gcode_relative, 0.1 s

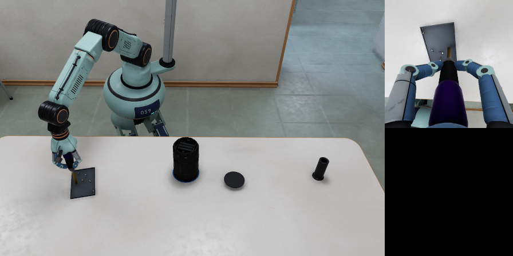R 342 -480 126, 0 0 -100, -84 -54 0, 22, tips 0 -20 145, 16 10 146, -15 10 145. Base. Camera 1341 -573 1109, -62 41 -66, 54 84 1

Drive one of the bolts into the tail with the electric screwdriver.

G91 G1 X1.7 Y-1.0 Z1.0 A0.0 B0.0 C0.0 S21.8
